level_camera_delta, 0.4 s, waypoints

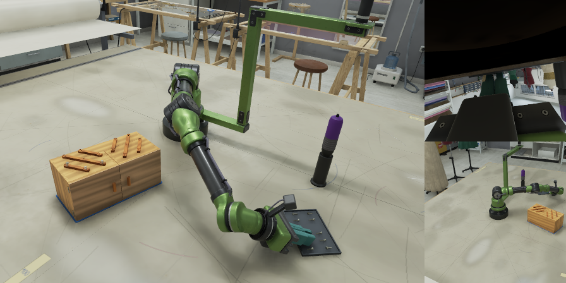R 261 567 542, 87 45 22, -24 0 97, 6. Camera 1348, 3 51 86, 100 -6 0

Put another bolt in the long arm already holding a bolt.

R474471506498510507494
